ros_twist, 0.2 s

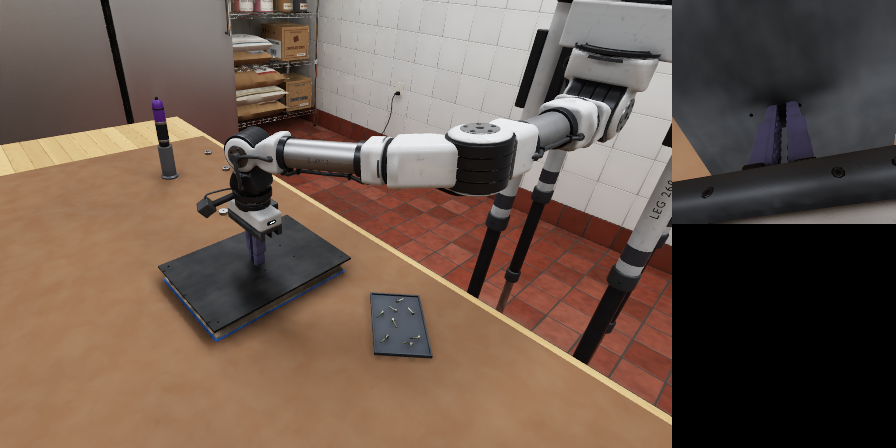R 780 -333 48, -1 -1 -100, 2 -100 1, 7. Base. Camera 1116 233 529, -59 -61 -52, -74 67 6

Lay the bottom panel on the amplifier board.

twist: {linear: {x: 0.004, y: -0.003, z: -0.011}, angular: {x: 0.01, y: -0.06, z: 0.02}}
gripper: {position: 0.000}
cmd_vel: {linear: {x: 0.000, y: 0.000}, angular: {z: 0.00}}
